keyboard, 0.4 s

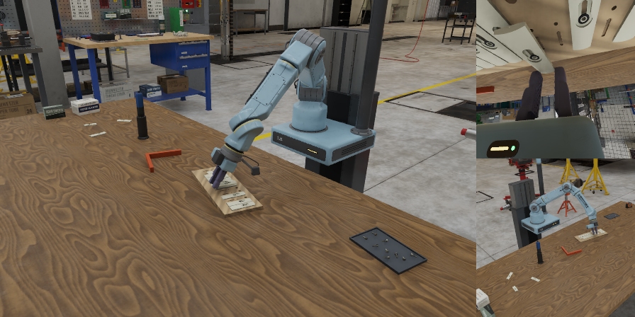R -64 506 974, -46 87 -17, 37 2 -93, 19. Base. Camera 551, 0 40 92, 100 0 0

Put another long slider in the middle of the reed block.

> d2 f8 s1 x6
